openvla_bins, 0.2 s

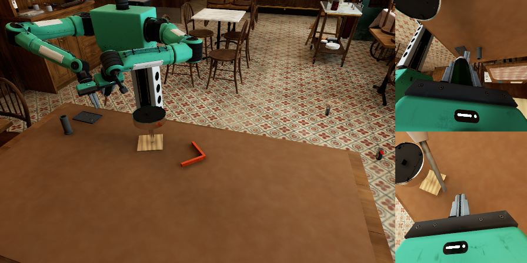R -497 -126 1283, 38 92 6, -80 36 -47, 2. L -403 -184 1156, -38 36 85, -79 36 -50, 33. Base. Camera 864, 0 -81 -59

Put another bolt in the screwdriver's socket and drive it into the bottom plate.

131 129 125 126 124 128 0 128 128 128 128 128 128 1 128 128 128
